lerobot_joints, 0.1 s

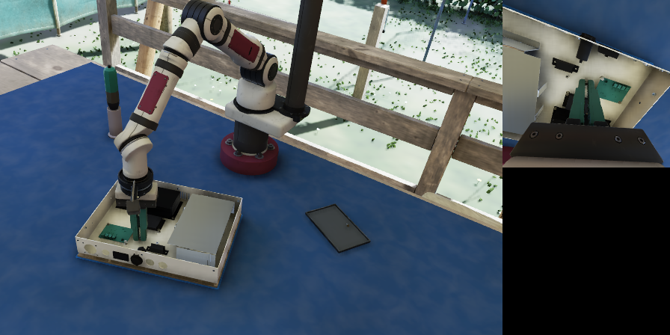R joints 1 48 91 -12 47 132, 448 -3 30, 0 0 -100, 58 -82 0, 5. Camera 969 546 768, -71 -39 -58, -54 84 9
{"j1.pos": 0.6, "j2.pos": 48.5, "j3.pos": 91.1, "j4.pos": -11.7, "j5.pos": 47.2, "j6.pos": 131.9, "grip.pos": 6}

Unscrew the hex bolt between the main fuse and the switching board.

{"j1.pos": 0.6, "j2.pos": 48.5, "j3.pos": 91.0, "j4.pos": -11.9, "j5.pos": 47.2, "j6.pos": 107.1, "grip.pos": 6}
